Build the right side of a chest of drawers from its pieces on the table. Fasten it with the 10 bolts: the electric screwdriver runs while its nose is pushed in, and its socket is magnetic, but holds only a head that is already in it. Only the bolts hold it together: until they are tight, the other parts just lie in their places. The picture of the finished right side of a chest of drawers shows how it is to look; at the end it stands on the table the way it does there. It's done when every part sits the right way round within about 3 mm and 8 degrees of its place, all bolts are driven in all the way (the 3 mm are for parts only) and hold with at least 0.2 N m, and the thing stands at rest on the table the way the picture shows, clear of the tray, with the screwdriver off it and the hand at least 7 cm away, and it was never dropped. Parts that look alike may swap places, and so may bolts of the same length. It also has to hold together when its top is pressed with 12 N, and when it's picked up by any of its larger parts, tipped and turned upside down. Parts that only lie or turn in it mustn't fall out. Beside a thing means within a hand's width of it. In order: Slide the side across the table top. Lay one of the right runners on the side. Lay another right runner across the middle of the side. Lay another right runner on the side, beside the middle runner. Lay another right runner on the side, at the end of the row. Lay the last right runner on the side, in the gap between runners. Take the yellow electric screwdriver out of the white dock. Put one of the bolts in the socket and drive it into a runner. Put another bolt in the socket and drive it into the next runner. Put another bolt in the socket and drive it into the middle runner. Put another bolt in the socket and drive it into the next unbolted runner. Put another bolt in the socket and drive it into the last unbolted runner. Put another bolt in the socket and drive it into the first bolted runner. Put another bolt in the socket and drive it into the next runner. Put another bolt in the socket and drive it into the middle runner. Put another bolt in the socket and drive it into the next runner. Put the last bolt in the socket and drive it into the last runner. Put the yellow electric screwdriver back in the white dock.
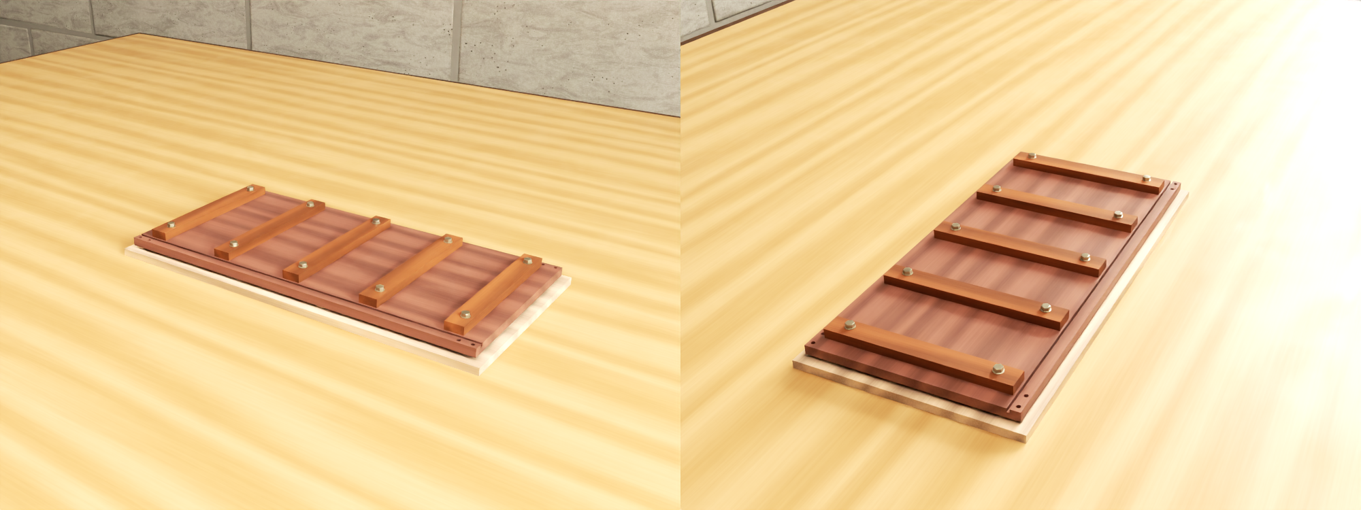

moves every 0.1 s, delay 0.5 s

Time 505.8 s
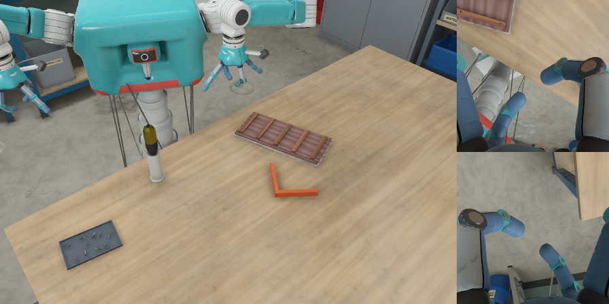C543 R358658463500600500462500408026t500480611i596500609m500520612r404500609e302607509 L506658492500600500551500414026t500519611i595500610m500480611r404500608e558624539

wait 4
Lt500503500m500498500
L496499499t500511501m500489500
L492499496500501500500t500504500m500497500
L484500492500502500500t500507500m500492500
L476501488500503500500t500502500m500499500
L468501484500504500500t500506502m500491504e478497473
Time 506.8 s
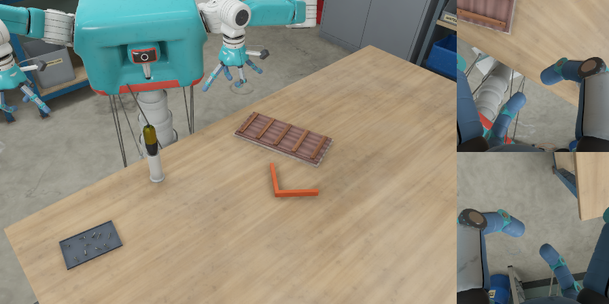C543 R358658463500600500462500408026t500480611i596500609m500520612r404500609e302607509 L506658493500600500551500414026t500519611i595500610m500480611r404500608e558624539

L462501480499505500500t500509507m500487510e473490472
L460501478499505500500t500521511m500479511
L460501479499505500500m500483507
L461503479500505500500t500512504
